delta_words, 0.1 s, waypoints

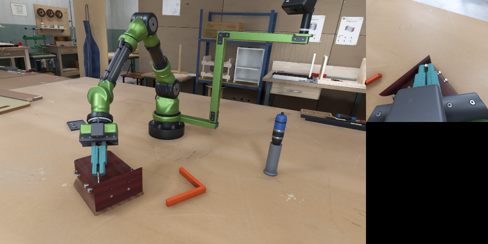R -200 344 541, 15 72 -68, -98 1 -20, 6. Camera 450, 2 35 94, 100 -5 0

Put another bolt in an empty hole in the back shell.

R left 2 tipaway 0 close 6
